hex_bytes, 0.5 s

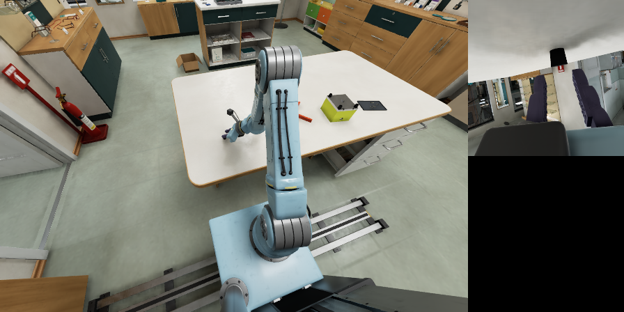R -38 609 592, -73 61 31, -39 0 -92, 30. Base. Camera 1407, 0 81 58, 100 0 0

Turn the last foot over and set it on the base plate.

8BC82C89780080080093D800800800
